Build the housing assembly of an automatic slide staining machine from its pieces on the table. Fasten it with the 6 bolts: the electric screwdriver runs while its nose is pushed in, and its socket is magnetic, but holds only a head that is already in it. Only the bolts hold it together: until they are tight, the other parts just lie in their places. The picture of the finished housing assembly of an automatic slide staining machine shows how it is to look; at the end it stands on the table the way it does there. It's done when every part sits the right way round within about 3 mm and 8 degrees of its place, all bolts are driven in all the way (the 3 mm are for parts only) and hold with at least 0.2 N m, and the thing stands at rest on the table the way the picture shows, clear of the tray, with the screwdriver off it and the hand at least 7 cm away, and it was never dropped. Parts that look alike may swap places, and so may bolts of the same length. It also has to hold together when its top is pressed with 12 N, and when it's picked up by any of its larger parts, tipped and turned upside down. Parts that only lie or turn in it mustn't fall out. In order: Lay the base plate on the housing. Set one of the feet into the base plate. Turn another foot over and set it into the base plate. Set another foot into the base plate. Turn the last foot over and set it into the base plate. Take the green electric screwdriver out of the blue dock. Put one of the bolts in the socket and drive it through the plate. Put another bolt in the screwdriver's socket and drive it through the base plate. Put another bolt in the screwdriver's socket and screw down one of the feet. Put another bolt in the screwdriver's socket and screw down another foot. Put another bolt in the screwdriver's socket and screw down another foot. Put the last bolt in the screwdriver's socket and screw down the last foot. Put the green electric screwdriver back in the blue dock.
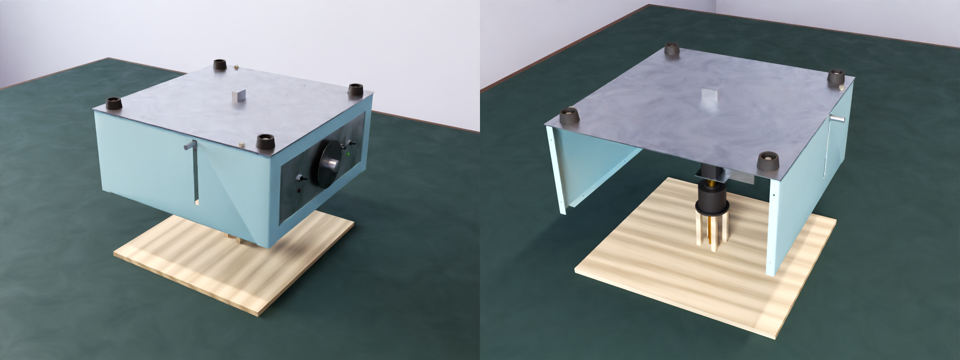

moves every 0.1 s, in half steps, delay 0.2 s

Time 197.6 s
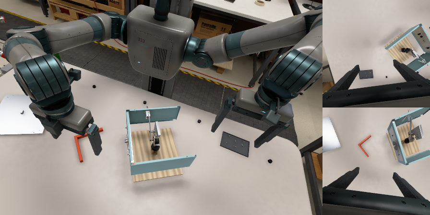C551 R454631313500600501594500466128e409592380 L575619320500600500406500534128e633548383

R499498503 L499498503
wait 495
R499496503 L499496503
R499490503 L499490503
R500480504e502484499 L499480503e496482495
R500470504 L498468505e496468495
R498458505e501460497 L498456505e498456494
R497450503e501452497 L498448505e498448494
R499438503e503442497 L499438503e497440493
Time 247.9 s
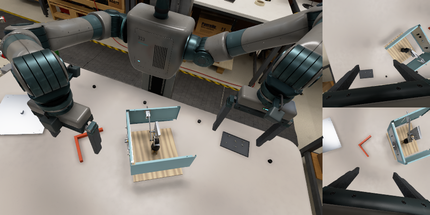C551 R454627314500600501594500466128e409590380 L575615320500600500406500534128e633546383

R499428503e503432497 L499428503e497430493
R499420503e503424497 L499420503e497420493
R499414503e501416497 L499414503e499412492
R499408503e500412496 L499408503e500404489
R500406504e500408494 L499404503e505396487
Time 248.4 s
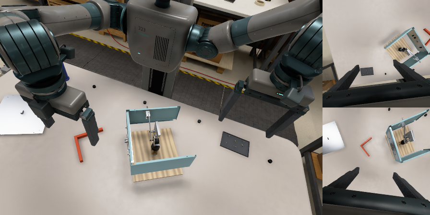C551 R454613313500600501594500466128e409577380 L575601320500600500406500534128e632533384

R499402503e496406491 L499402503e508390484
R499402503e494404490 L500402504e513382479
R499404503e490404487 L500404504e518378475
R499406503e487406484 L500406504e523374471
R499410503e483408481 L497410503e526372468
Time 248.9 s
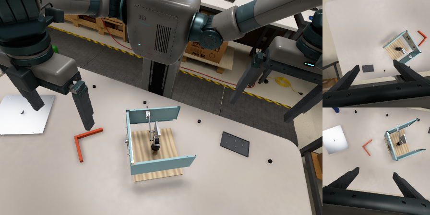C551 R454593313500600500594500466128e411558381 L575581320500600500406500534128e630517386

R499416503e480412478 L497416503e530370464
R499424503e477420477 L499424503e534372462
R499432503e474426474 L499432503e537378459
R499440503e474434474 L499442503e539384458
R499450503e473444472 L497452503e541392457
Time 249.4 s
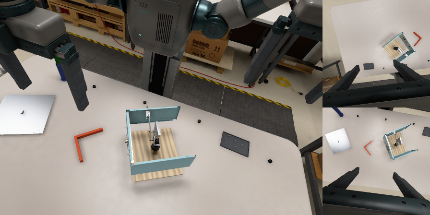C551 R454576314500600500594499466128e413540383 L575563320500600500406500534128e627502388

R499462503e473458472 L500464504e541404457
R498474501e476470473 L500474504e540418460
Re477482475 Le536436461
Re482490477 Le530450464
Re486496482 Le526462468
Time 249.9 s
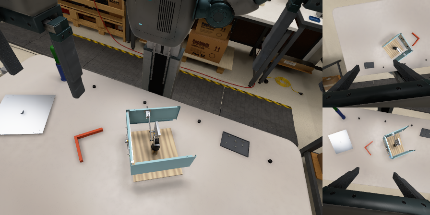C551 R454567314500600500594500466128e412530382 L575555320500600500406500534128e628491387

Le518472475
hold
R500498504
hold
hold
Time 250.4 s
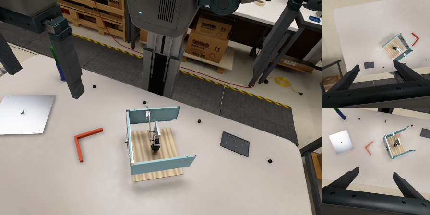C551 R454567313500600501594500466128e409528380 L575555320500600500406500534128e633484384

hold
hold
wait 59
L502498504
L508498503
L516498506498498501500
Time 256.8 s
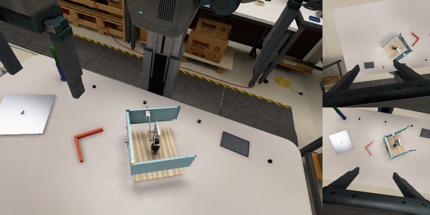C551 R454567313500600501594500466128e409528380 L575555320500600500406500534128e633484384

L525498507498496501500
L534500510498494501500
L541502511499494503500e524512516
Re504510494 L548504512499494503500
L553506513499494503500
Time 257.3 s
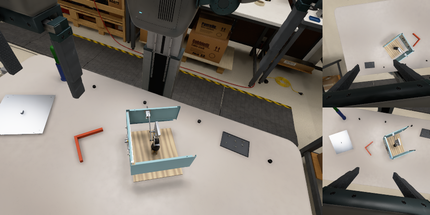C551 R454567313500600501594500466128e409528380 L580555321499600499405499532128e636486386

L556510516499492503500
L562516518500492504500e539534527
L563520521502492504500
L564524523502492506500
L562530524502492506500e548548528
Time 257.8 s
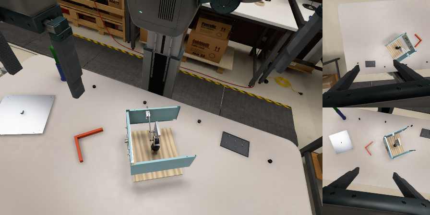C551 R454567313500600501594500466128e409529380 L592558323496600499404496527128e645492392

L560536525500494506500
L555542527503496507500
L548550528503498507500e546568522
L541556526504500509500
L532562526504502509500
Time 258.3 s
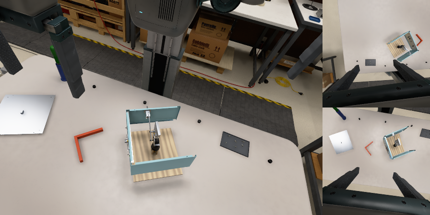C551 R454567313500600501594500466128e409529380 L605565328490600500403490522128e657504399

L522564526506504510500e536584504
L510568524506506508500e531588496
L498570520506508508500e528592488
L487572516504512509500e520596481
L476570514504514509500e514598472
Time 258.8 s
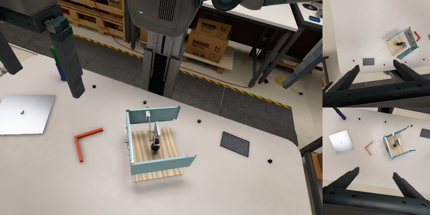C551 R454567313500600501594500466128e409529380 L611579332482598503404482524128e666521403

L465568510504518509500e508600462
L456564508503520507500e500598452
L446560505503524507500
L438556502502526506500
L431548501500526504500
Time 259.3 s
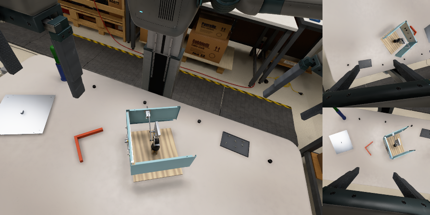C551 R454567313500600501594500466128e409529380 L605594334476597508409475534128e669540398

L426542498499528503500e471578430
L425534497496528502500e465568426
L422528495496530500500e460556424
L422522495495530498500e455544423
L423514493494530496500e453532422
